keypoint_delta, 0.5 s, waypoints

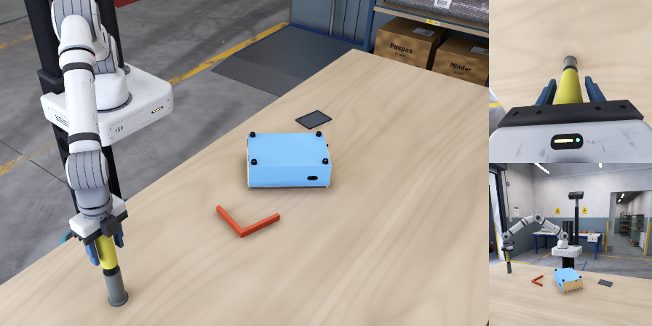R -306 811 759, 0 100 0, 62 0 78, 56. Base. Camera 978, 0 60 80, 100 0 0

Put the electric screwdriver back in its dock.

R500480499499501502501500501
